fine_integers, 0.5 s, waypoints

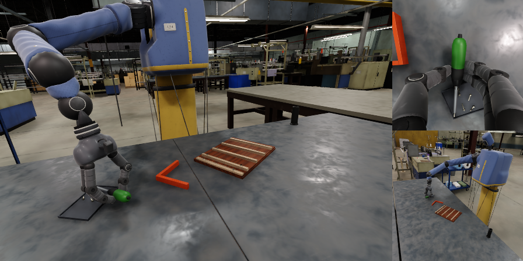R 826 -396 46, 15 20 -97, 58 -81 -8, 23, tips 0 -23 176, 15 22 178, -15 22 178. Base. Camera 1343 -292 374, -91 27 -31, 30 95 -6
82573,-39649,4604,-28416,-8967,-3112,2277,0,-2330,17639,1517,2207,17775,-1517,2188,17761,0,0,0

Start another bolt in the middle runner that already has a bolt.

82261,-39969,4604,-28411,-8964,-3132,862,0,111,16595,1517,298,17069,-1517,96,16969,1,-32,-1
